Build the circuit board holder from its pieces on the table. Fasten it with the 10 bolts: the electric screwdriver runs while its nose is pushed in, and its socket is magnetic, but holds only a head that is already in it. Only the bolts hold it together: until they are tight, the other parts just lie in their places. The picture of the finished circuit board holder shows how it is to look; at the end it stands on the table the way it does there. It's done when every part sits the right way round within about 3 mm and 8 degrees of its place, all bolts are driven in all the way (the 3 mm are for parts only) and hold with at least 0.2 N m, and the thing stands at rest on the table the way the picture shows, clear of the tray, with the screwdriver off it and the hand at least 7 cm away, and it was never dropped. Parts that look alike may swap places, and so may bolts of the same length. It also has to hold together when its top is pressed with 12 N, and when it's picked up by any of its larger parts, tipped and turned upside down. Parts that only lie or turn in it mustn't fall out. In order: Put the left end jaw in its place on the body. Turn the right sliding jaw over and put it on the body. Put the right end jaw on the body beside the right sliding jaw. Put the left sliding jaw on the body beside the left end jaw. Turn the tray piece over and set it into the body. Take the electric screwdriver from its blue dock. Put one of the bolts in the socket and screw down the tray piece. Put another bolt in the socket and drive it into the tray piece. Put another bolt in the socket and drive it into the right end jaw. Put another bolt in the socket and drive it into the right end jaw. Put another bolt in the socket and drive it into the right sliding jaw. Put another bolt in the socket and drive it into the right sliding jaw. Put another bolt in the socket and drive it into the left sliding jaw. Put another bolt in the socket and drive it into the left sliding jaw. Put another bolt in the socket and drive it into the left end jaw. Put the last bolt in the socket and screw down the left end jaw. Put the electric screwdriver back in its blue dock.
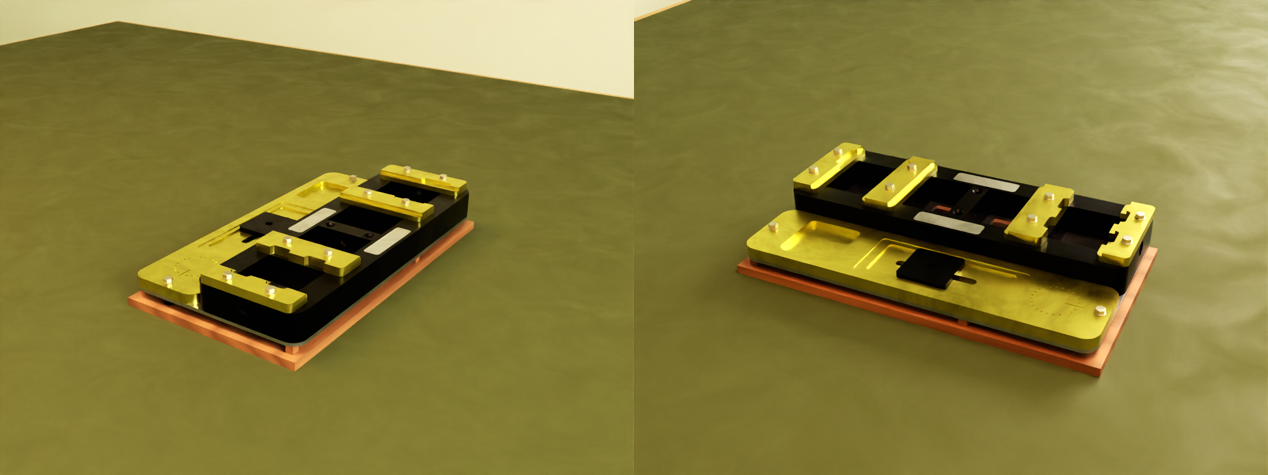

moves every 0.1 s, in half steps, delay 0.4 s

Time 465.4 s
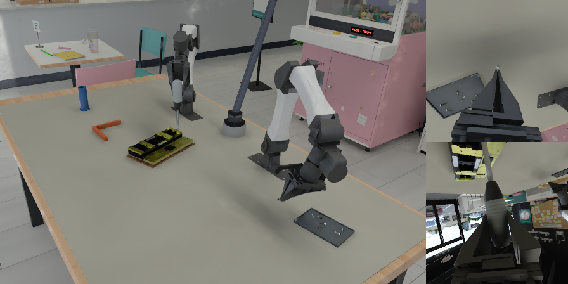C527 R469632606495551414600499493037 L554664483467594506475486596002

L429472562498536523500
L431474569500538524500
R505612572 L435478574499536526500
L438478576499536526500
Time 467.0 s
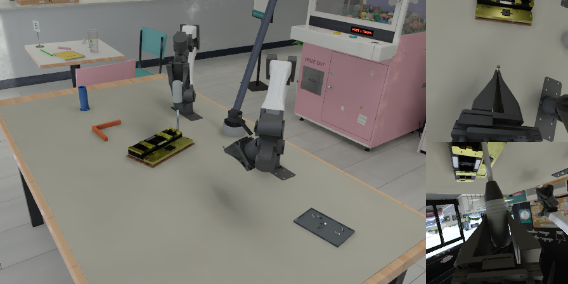C527 R469633606495551414600498493037 L514648531438563547564505577002

L494480550502516518500
L497484539501512516500
L499490526503508510500
hold
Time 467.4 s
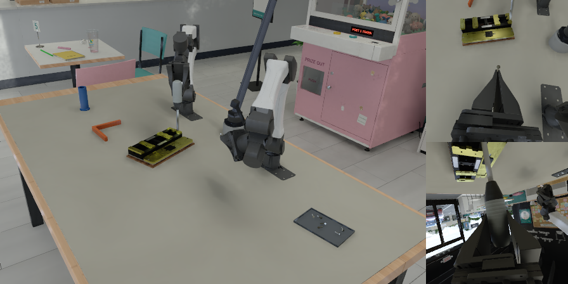C527 R469633606495551414600498493037 L511643544437552558574517565002

R503612571
hold
hold
hold
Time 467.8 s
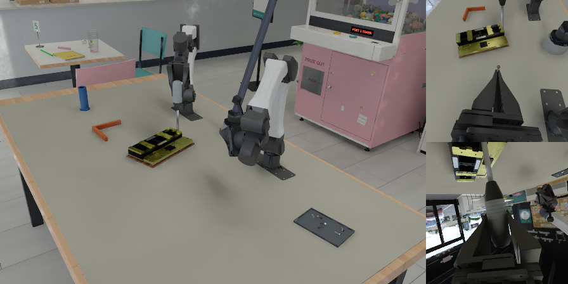C527 R469633606495551414600498493037 L510642548438548562577521561002

hold
R505610572
hold
hold
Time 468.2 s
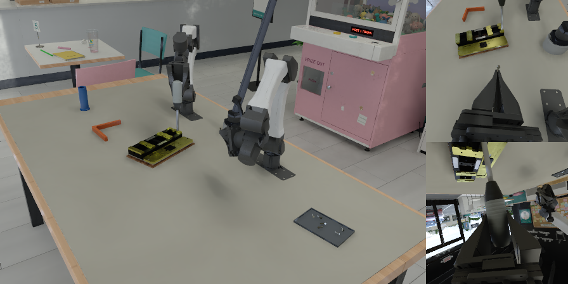C527 R469633606495551414600498493037 L510642548438549562577521561002

hold
hold
R505612572
R505614572
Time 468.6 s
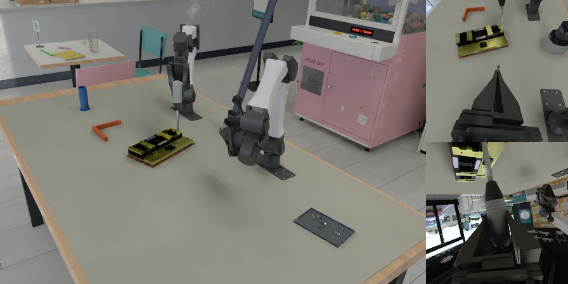C527 R469633606495551414600498493037 L510642548438549562577521561002

hold
R503612571
hold
hold
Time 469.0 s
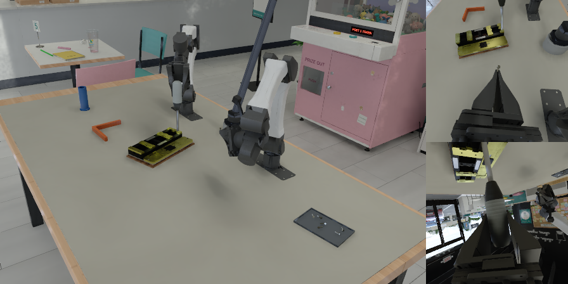C527 R469633606495551414600498494037 L510642548438549562577521561002

hold
hold
hold
hold
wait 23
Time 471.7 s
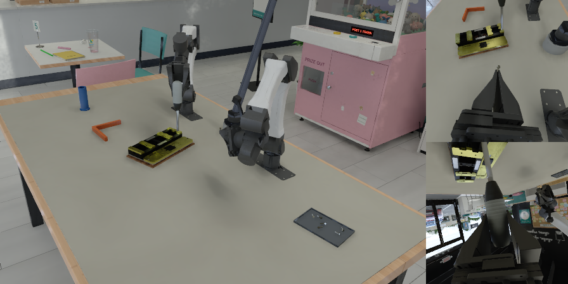C527 R469633606495551414600498494037 L510642548438548562577521561002

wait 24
R505608570
R503588554542502496500
R502562538530502496500
R501538523518502498500
R497516508507502500500
R496492495497502500500
R496470485489502502500
R497444476479500502500
R496424468472502502500
R498418469473500503500
R496412470476500503500
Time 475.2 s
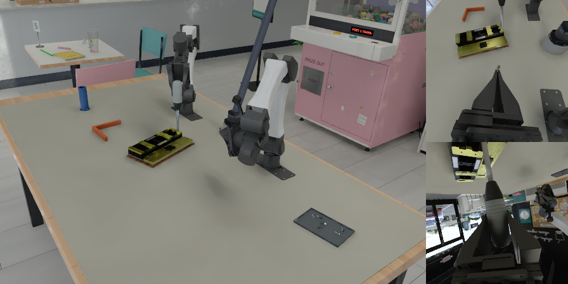C527 R469631606496549413600498494037 L510642548438548562577521561002

R499394474
R507372473469498505500
R519356449457496506500
R537358423447492506500
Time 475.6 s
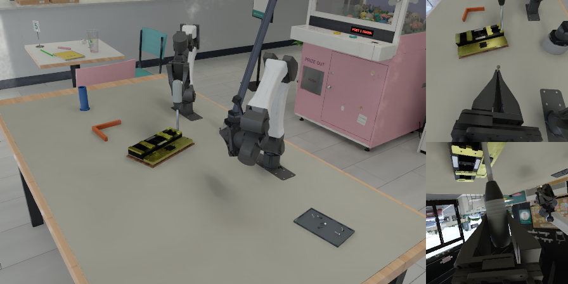C527 R469631605496550414600498494037 L510642548438548562577521561002

R557382413442490506500 L492498511500500500500
R572398419440490502500 L485498521
R585396428439488496500 L475498536
R592392440438488490500 L470496545500500503500
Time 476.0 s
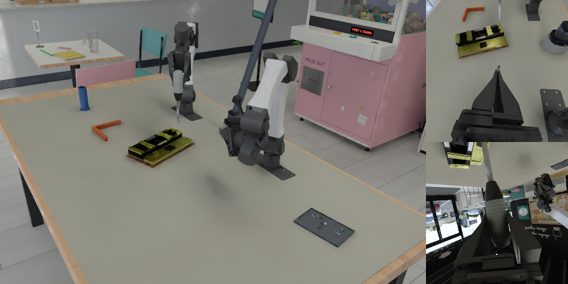C527 R472617600497541409600500496037 L510642548438548562577521561002

R587392454442490486500 L472494546502500504500
R578400470447492485500 L479494539502502504500
R559406483454494485500 L484496533
R541414490462496485500 L485498528
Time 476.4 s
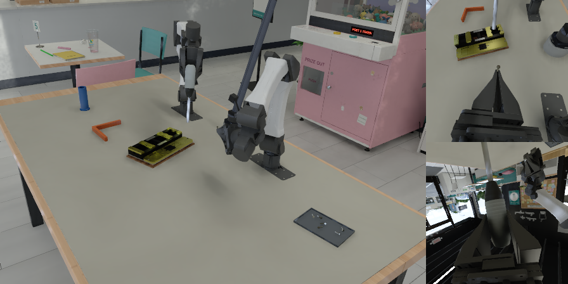C527 R486609589504519402600501504037 L507642554439549562577521560002

R521420495 L487498525503500502500
R508428496472500488500 L491498520
R502430497 L495498514
hold
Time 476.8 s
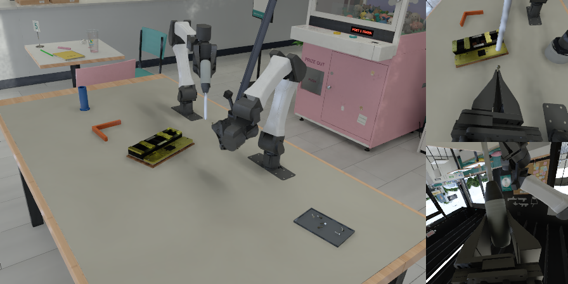C527 R498603585509504401600498509037 L503641560439548563578522559002

hold
hold
hold
hold
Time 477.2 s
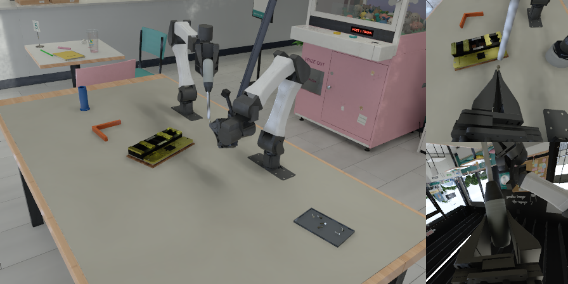C527 R499603585510503401599498510037 L502641562439547563578522559002

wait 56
L499498504
L499496509
L499496512503502502500
L498494513
L496494512
L495494511
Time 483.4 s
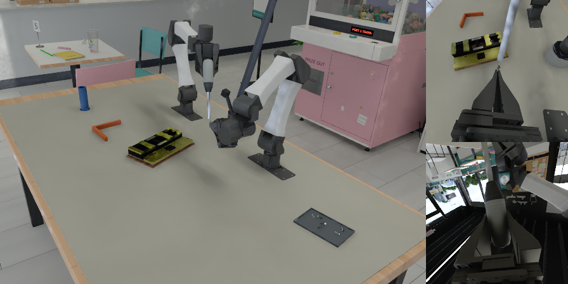C527 R499603585510503401599498510037 L502641563439547563578521559002

L496492509503500502500
L497490508
R501430498 L498486506
R500436500477500491500 L500482507505502503500
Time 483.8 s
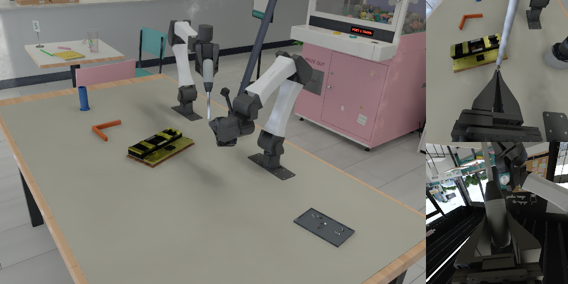C527 R499603585510503401599498510037 L501640565439547564578521559002

R500442500480500493500 L500478507505502506500
R501454498485500494500 L499474509507504507500
R501462498486500495500 L499470509509504509500
R503464500
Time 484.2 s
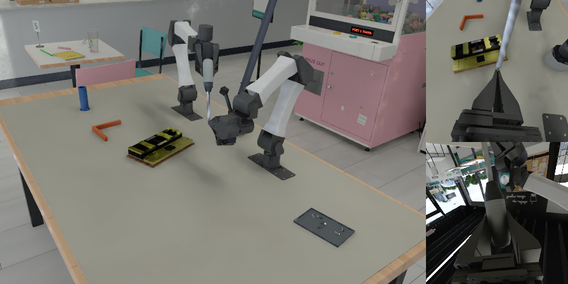C527 R499603585510503401599498510037 L501639565439546564578520559002

L497470508
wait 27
R501478498492500497500 L497464510511504513500
R504508501502498501500 L497446515514504518500
R508540503512498504500 L496426519520506524500
R507574505524498507500 L495410524525508530500
R505594506530496509500 L495400524527510534500
R504596505532496510500 L494400523528508537500
R505580506526496509500 L493410517524506532500
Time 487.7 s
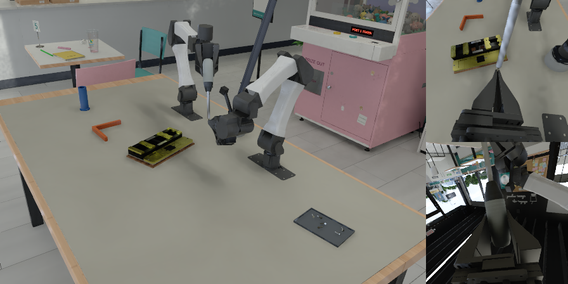C527 R499603585510503401599498510037 L501639566439546565578520559002

R508544503515498503500 L493430510517504524500
R506508499502498497500 L494454505510502517500
R506470499490500493500 L493476500504500508500
R507446500480498491500 L494486498502500504500
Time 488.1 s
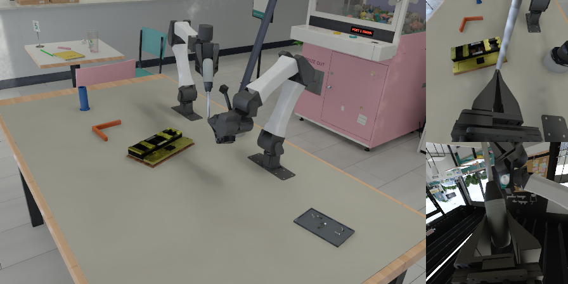C527 R499603585510503401600499510037 L500637567440545566579521558002

R506442499 L496488499
R506442499480498491500
R507442500 L497486500502502504500
hold
hold
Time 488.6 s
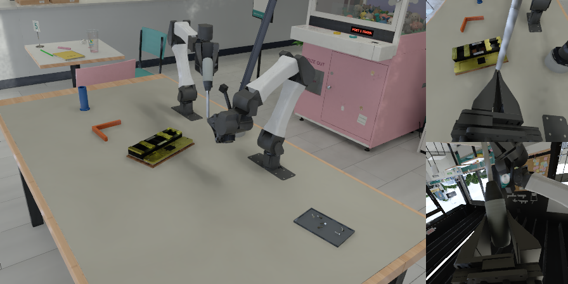C527 R499602585509502400600498509037 L500638566439547564578522559002

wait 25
R506440499
R505432503475498490500 L497492498500500503500
R504422505474500489500 L497496498500500500514
R503420507472500488500 L497496498500500500511
hold
L497496498
hold
